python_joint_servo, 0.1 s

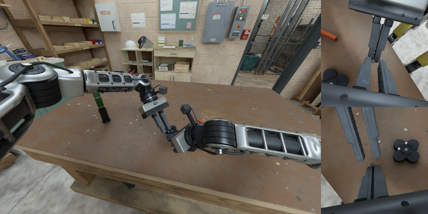R joints 69 41 -81 130 -138 64 48, 410 -12 103, 50 50 -71, 71 -71 0, 2. L joints 99 20 -112 72 -29 77 81, 431 11 129, -50 -50 -71, -71 71 0, 14. Torso joints 316. Base. Camera 128 7 447, 82 6 -57, 8 -100 0
right.servo_j([1.196, 0.712, -1.414, 2.268, -2.401, 1.109, 0.835])
right.gripper.move(0.002)
left.servo_j([1.730, 0.357, -1.958, 1.258, -0.510, 1.346, 1.418])
left.gripper.move(0.014)
torso.move(0.316)
base.move(0.000, 0.000, 0.000)

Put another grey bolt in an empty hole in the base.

right.gripper.move(0.000)
left.servo_j([1.723, 0.353, -1.960, 1.271, -0.514, 1.327, 1.424])
